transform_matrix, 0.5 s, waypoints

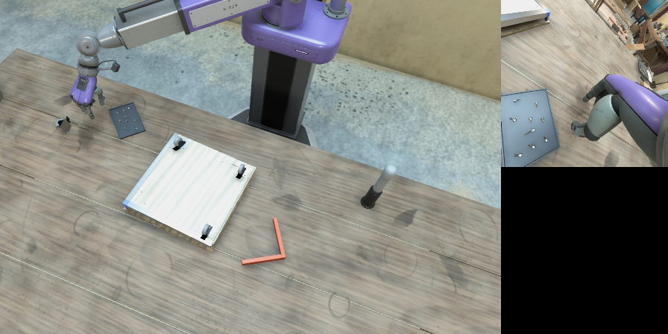R 532 -490 93, -14 -1 -99, 99 -5 -14, 25, tips 15 17 122, 15 78 123, 6 36 87, -8 31 78, -18 32 71. Base. Camera 1166 254 1107, -51 -14 -85, -35 94 5
matrix: 0.044 0.989 -0.140 0.532 0.999 -0.046 -0.012 -0.490 -0.018 -0.139 -0.990 0.093; gripper: 0.025; thumb: 0.015 0.017 0.122; index: 0.015 0.078 0.123; middle: 0.006 0.036 0.087; ring: -0.008 0.031 0.078; little: -0.018 0.032 0.071
base: 0.000 0.000 0.000

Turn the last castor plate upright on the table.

matrix: 0.044 0.989 -0.141 0.533 0.999 -0.046 -0.012 -0.491 -0.018 -0.140 -0.990 0.092; ring: -0.008 0.032 0.078
base: 0.038 -0.128 -0.002
